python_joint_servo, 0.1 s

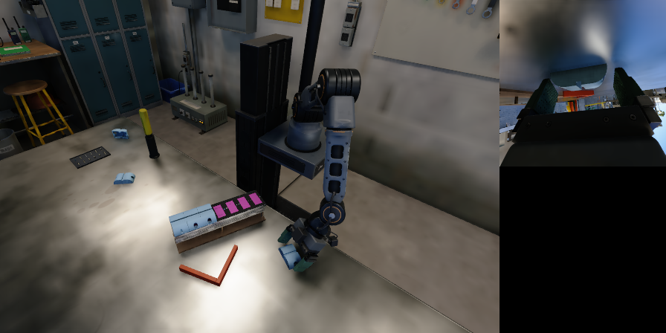R joints 49 49 105 -71 35 133, 297 -428 784, -28 -51 -81, 88 -48 0, 94. Torso joints 480. Base. Camera 484 -862 1476, -50 60 -62, 76 65 2
arm.servo_j([0.855, 0.850, 1.833, -1.237, 0.608, 2.322])
arm.gripper.move(0.094)
torso.move(0.480)
base.move(0.000, 0.000, 0.000)

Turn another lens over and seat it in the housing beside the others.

arm.servo_j([0.855, 0.851, 1.836, -1.243, 0.606, 2.328])
